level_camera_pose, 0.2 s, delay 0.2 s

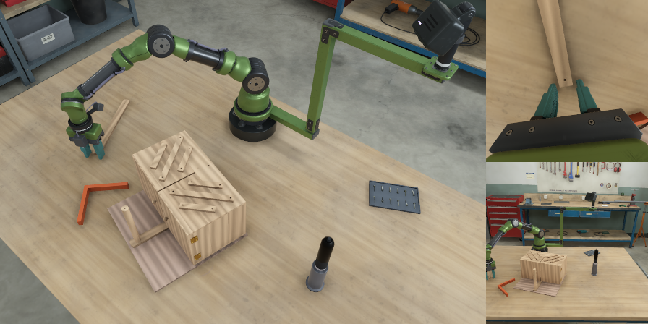R -494 968 874, 0 100 0, 98 0 -18, 37. Camera 1745, 0 76 65, 100 0 0
R377742468500600500598500482037

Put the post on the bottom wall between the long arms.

R377738469500600500593500463037
